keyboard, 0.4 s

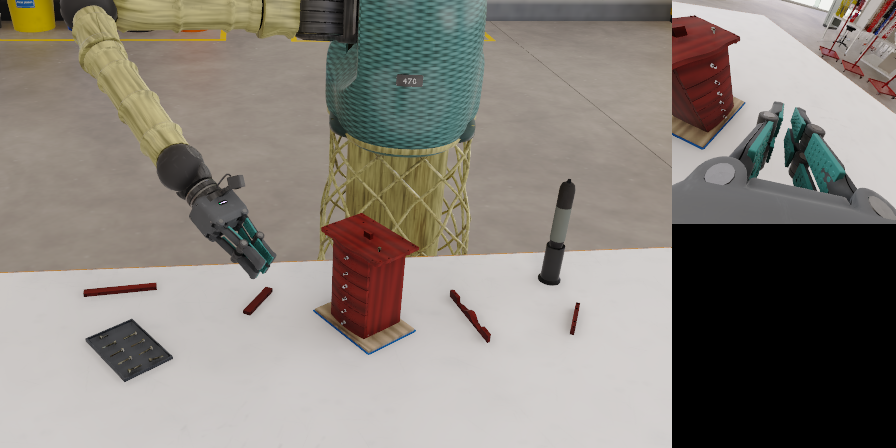R -116 675 1078, 66 50 -57, -64 -2 -77, 13. Base. Camera 854, 1 49 87, 100 -3 0

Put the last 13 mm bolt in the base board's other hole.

> a29 f11 s3 i3 e8 j3
